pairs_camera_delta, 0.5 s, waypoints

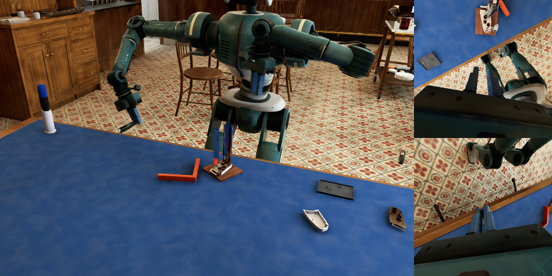R -305 -71 1527, 39 88 26, 86 -24 -46, 6. L 170 -165 1194, -4 87 48, -49 -44 75, 20. Base. Camera 670, 1 -90 -44

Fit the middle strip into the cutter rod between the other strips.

R: position x=+55 y=-62 z=-55 rotation rx=-17.4 ry=-15.1 rz=-15.1 grip=-1 | L: position x=-63 y=-24 z=+19 rotation rx=+2.9 ry=+29.6 rz=+22.0 | base forward=+0 left=+0 turn_left=+0.0
